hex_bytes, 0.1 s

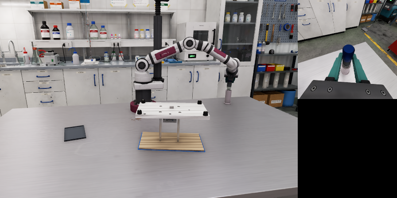R 552 287 1403, 26 57 78, 95 0 -32, 30. Camera 449, 0 28 96, 100 1 0

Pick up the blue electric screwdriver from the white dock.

8D07FD76E800800800FFF
